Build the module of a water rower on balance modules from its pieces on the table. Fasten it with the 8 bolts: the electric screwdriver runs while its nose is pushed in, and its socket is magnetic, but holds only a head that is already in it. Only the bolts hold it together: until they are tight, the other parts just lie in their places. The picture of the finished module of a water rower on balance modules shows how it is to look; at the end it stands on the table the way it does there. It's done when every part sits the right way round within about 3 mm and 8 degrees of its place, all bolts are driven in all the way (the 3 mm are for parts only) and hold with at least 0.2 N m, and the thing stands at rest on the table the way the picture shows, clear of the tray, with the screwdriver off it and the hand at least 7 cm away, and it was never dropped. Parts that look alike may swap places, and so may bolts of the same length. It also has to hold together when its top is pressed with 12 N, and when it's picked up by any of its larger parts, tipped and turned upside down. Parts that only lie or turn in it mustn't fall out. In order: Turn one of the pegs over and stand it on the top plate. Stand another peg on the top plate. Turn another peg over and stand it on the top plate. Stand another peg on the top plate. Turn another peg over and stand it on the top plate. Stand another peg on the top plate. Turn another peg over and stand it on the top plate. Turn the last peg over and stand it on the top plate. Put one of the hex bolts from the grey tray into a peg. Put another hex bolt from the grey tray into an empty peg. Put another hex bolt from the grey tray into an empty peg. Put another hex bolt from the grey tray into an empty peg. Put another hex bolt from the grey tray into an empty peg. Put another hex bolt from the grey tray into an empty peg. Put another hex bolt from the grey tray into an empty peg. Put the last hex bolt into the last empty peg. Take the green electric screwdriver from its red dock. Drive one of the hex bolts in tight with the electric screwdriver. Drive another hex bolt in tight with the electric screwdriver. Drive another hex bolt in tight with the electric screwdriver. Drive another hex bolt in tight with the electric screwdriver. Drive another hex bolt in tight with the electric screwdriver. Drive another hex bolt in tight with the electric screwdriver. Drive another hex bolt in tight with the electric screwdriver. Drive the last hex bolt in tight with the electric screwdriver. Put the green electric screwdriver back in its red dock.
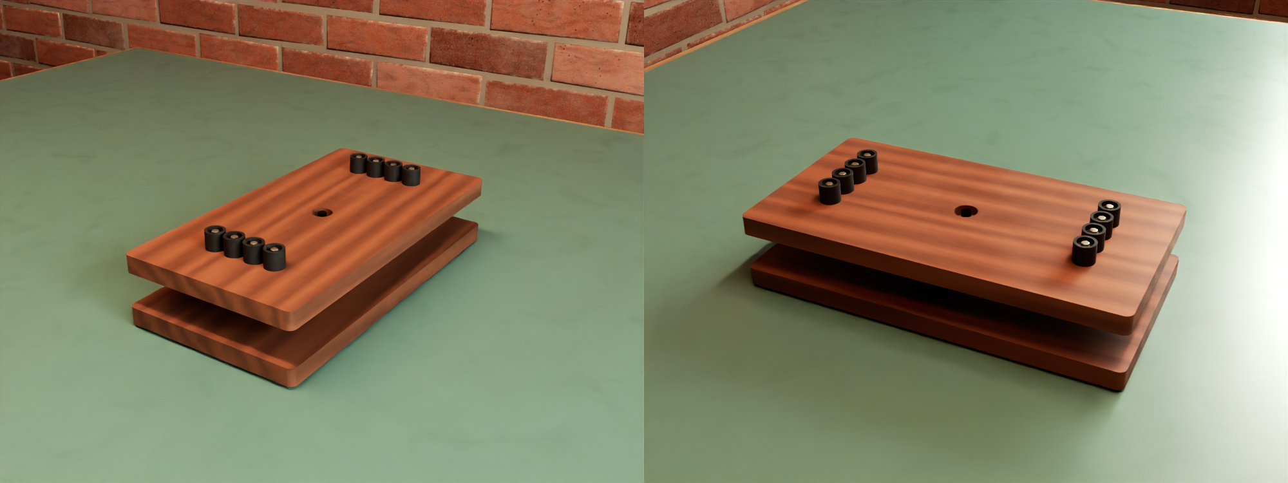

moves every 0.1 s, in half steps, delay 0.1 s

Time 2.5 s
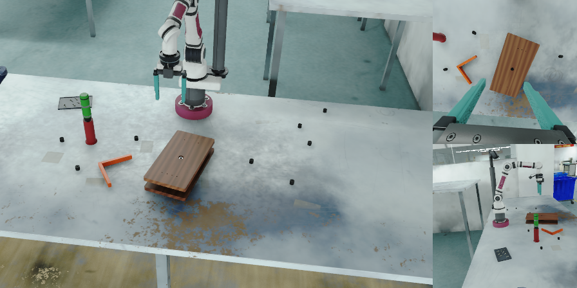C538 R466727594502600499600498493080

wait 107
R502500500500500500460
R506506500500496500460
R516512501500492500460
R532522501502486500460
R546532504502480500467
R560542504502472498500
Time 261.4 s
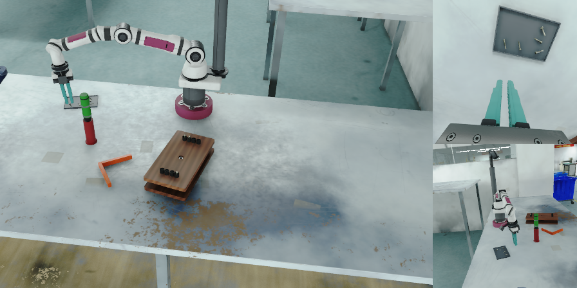C538 R350786675512599494593491535011

R475520577500464512500
R480512553500474508500
R487508534502484506500
R493504518502492504500
hold
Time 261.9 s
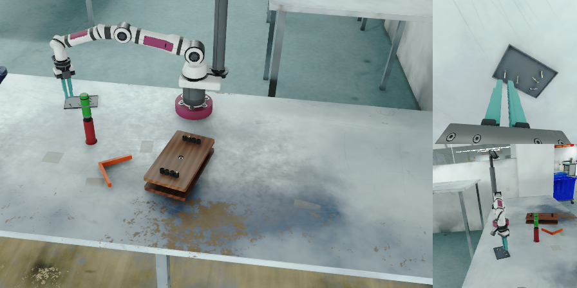C538 R345789690506600495582498557011

R498498500500500500500
hold
R500500500
hold
hold
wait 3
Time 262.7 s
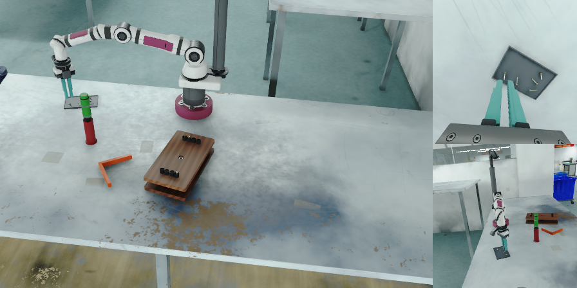C538 R345789690506600495582498557011

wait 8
R500502500
R498508502
R496516506
R494524510500498500500
R492528510
R492532510
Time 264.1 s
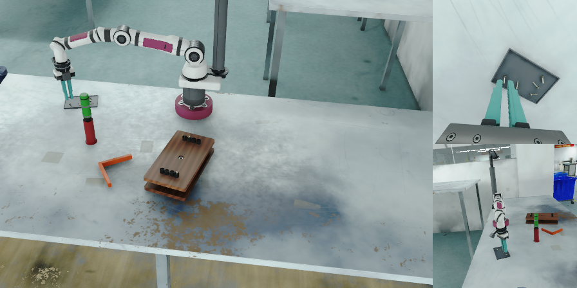C538 R344793691506600495581498558011

R494530510
R496526506
R496518502
R498514500
R498508500
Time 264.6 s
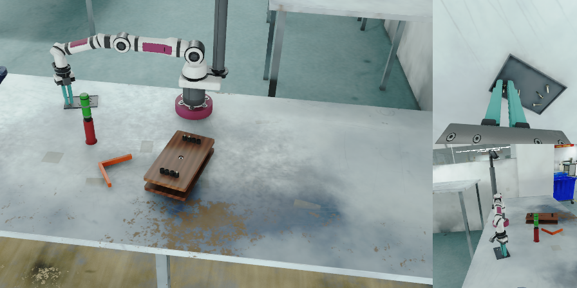C538 R343800693506600495581498558011

R500506500
hold
R500502500500500500490
hold
hold
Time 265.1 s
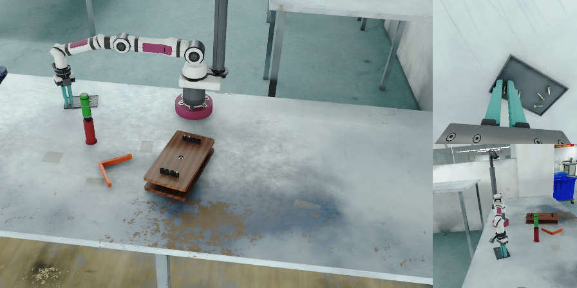C538 R343800693506600496581498558011

hold
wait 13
R502498500
R502492500
R502482494500502498500
R505474484500506496500
